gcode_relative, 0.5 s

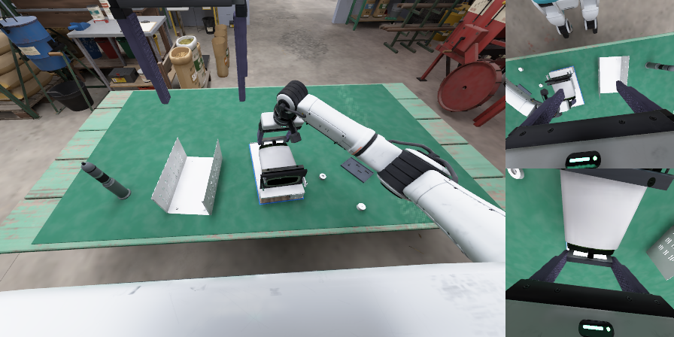R 625 -112 122, 37 4 -93, -10 100 1, 103. L 436 70 434, 0 0 -100, 0 100 0, 128. Base. Camera 143 -4 602, 58 -3 -81, -5 -100 0

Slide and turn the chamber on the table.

T1 G91 G1 X-6.5 Y0.2 Z9.0 A0.0 B-2.5 C-0.2 S92.7
